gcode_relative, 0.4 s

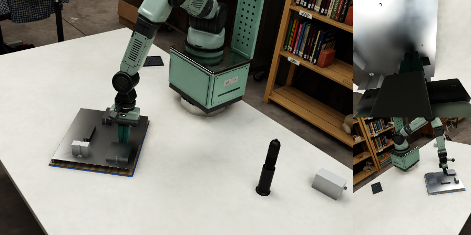R 447 84 811, 12 11 -99, -71 71 0, 6. Camera 1040 1033 1687, -54 -62 -57, -78 62 7

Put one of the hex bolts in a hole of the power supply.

G91 G1 X2.6 Y1.4 Z-3.7 A0.0 B0.0 C0.0 S4.9
